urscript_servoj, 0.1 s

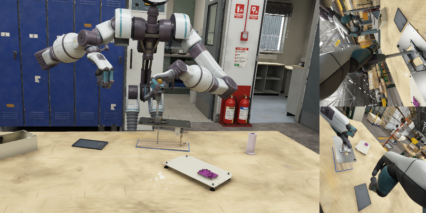R joints 41 62 -20 123 64 -73 11, 600 -301 274, 0 0 -100, 87 50 0, 0, tips 24 46 133, 27 71 136, 9 54 92. L joints 51 35 -54 123 8 -44 -28, 684 -33 269, 92 1 -40, -6 99 -11, 0, tips 85 -118 98, 31 -43 85, 7 -45 74. Torso joints 517. Base. Camera 1966 -312 532, -95 20 -24, 19 98 6
servoj([0.7152, 1.0736, -0.3436, 2.1538, 1.1125, -1.2685, 0.1909]) # right
rq_move(255) # right
set_thumb([0.024, 0.046, 0.133]) # right
set_index([0.027, 0.071, 0.136]) # right
set_middle([0.009, 0.054, 0.092]) # right
servoj([0.8981, 0.6070, -0.9402, 2.1511, 0.1317, -0.7755, -0.4956]) # left
rq_move(255) # left
set_thumb([0.085, -0.118, 0.098]) # left
set_index([0.031, -0.043, 0.085]) # left
set_middle([0.007, -0.045, 0.074]) # left
set_torso([0.517])
set_base([0.000, 0.000, 0.0000])

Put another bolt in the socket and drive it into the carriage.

servoj([0.7171, 1.0725, -0.3444, 2.1522, 1.1126, -1.2694, 0.1899]) # right
set_middle([0.009, 0.054, 0.093]) # right
servoj([0.8847, 0.6059, -0.9393, 2.1447, 0.1097, -0.7597, -0.4959]) # left
set_thumb([0.083, -0.118, 0.099]) # left
set_index([0.031, -0.044, 0.080]) # left
set_middle([0.007, -0.049, 0.070]) # left
